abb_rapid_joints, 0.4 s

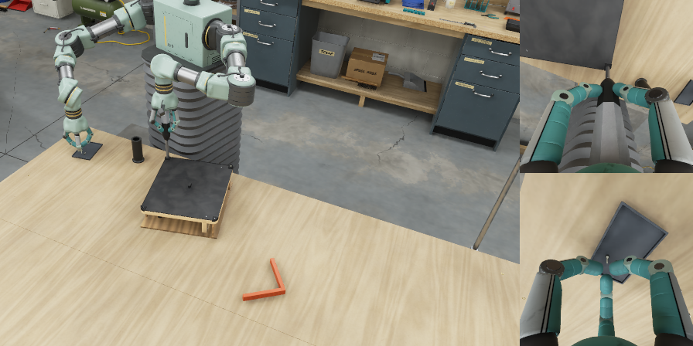R joints 73 25 -97 82 -130 88 98, 529 -134 31, 0 0 -100, -43 90 0, 11, tips 0 -14 133, 12 6 133, -11 7 133. L joints 86 51 -85 129 -130 116 19, 385 224 222, 1 3 -100, 94 -34 0, 22, tips 0 19 145, 12 -8 145, -20 -13 145. Torso joints 392. Base. Camera 1358 1321 1162, -65 -45 -61, -61 79 8
T_ROB_R: MoveAbsJ [73.0,25.2,-97.2,81.7,-129.5,88.0,97.9], vmax, fine, tool0;
T_ROB_R: g_MoveTo 10.9;
T_ROB_R: Set_thumb [0.0,-13.6,132.8];
T_ROB_R: Set_index [11.9,6.4,132.7];
T_ROB_R: Set_middle [-11.4,6.7,133.1];
T_ROB_L: MoveAbsJ [86.3,51.3,-84.9,129.1,-130.2,116.0,18.8], vmax, fine, tool0;
T_ROB_L: g_MoveTo 21.6;
T_ROB_L: Set_thumb [0.0,18.6,144.7];
T_ROB_L: Set_index [12.0,-8.2,145.0];
T_ROB_L: Set_middle [-19.6,-12.6,145.4];
Set_torso [392.5];
Set_base [0.0,0.0,0.0];

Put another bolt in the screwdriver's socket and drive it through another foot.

T_ROB_R: MoveAbsJ [73.1,25.1,-97.2,81.3,-129.4,88.0,97.7], vmax, fine, tool0;
T_ROB_R: g_MoveTo 11.0;
T_ROB_R: Set_thumb [0.0,-12.8,132.8];
T_ROB_R: Set_index [11.4,6.1,132.9];
T_ROB_R: Set_middle [-11.4,6.8,133.0];
T_ROB_L: MoveAbsJ [84.2,51.4,-85.8,128.9,-131.5,114.3,19.2], vmax, fine, tool0;
T_ROB_L: g_MoveTo 6.8;
T_ROB_L: Set_thumb [0.0,3.0,137.0];
T_ROB_L: Set_index [-10.0,5.4,129.8];
T_ROB_L: Set_middle [4.8,3.2,131.7];
Set_base [0.0,0.1,0.0];
